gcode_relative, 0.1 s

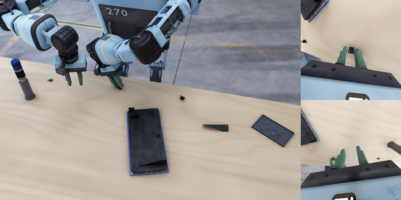R 439 -130 187, -3 -3 -100, 32 -95 2, 33. L 252 -22 21, 12 46 -88, -23 -85 -47, 24. Base. Camera 1184 347 959, -67 -15 -72, -23 97 1

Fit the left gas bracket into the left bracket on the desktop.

T2 G91 G1 X-0.5 Y-0.2 Z-1.0 A0.0 B0.0 C0.0 S21.2
